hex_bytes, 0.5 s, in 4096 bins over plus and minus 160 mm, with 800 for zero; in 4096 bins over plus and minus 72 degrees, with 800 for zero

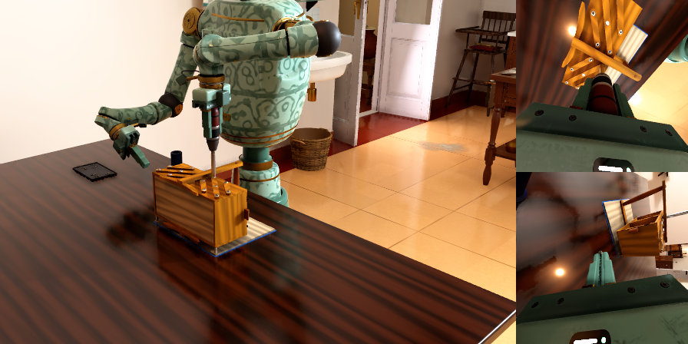R -359 658 1788, 64 55 -54, 31 -82 -47, 2. L -116 462 1509, 1 100 0, 51 0 86, 35. Base. Camera 757, 0 36 93, 100 -1 0

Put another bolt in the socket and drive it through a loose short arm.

8119088D3753833A18FFF80780080A800800800C4C800800800
